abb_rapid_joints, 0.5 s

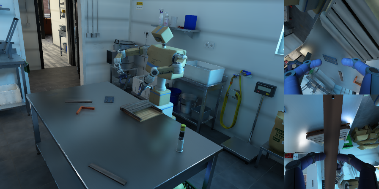R joints 79 36 -95 87 -31 24 -19, 450 -58 183, 4 82 -56, -97 16 17, 24, tips 0 -22 131, 0 19 130. L joints 89 39 -99 80 -50 28 10, 464 167 170, 0 -63 -78, 62 61 -50, 43, tips 0 30 130, 0 -30 130. Torso joints 516. Base. Camera 1642 1632 894, -60 -71 -37, -78 62 7
T_ROB_R: MoveAbsJ [79.0,36.4,-95.3,87.1,-31.1,23.8,-19.2], vmax, fine, tool0;
T_ROB_R: g_MoveTo 24.4;
T_ROB_R: Set_thumb [0.0,-21.8,130.6];
T_ROB_R: Set_index [0.0,19.2,130.1];
T_ROB_L: MoveAbsJ [88.7,39.1,-99.5,79.8,-50.4,28.3,10.3], vmax, fine, tool0;
T_ROB_L: g_MoveTo 43.5;
T_ROB_L: Set_thumb [0.0,30.4,130.1];
T_ROB_L: Set_index [0.0,-29.7,130.5];
Set_torso [516.4];
Set_base [0.0,0.0,0.0];

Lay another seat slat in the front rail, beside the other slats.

T_ROB_R: MoveAbsJ [67.7,35.9,-91.1,82.5,-13.2,34.2,-27.2], vmax, fine, tool0;
T_ROB_R: g_MoveTo 9.4;
T_ROB_R: Set_thumb [0.0,-10.1,124.5];
T_ROB_R: Set_index [0.0,2.2,121.0];
T_ROB_L: MoveAbsJ [80.6,44.1,-96.4,83.5,-27.5,40.0,-7.7], vmax, fine, tool0;
T_ROB_L: g_MoveTo 43.6;
T_ROB_L: Set_thumb [0.0,30.5,130.1];
T_ROB_L: Set_index [0.0,-29.9,130.5];
Set_torso [504.9];
Set_base [0.0,0.2,0.0];
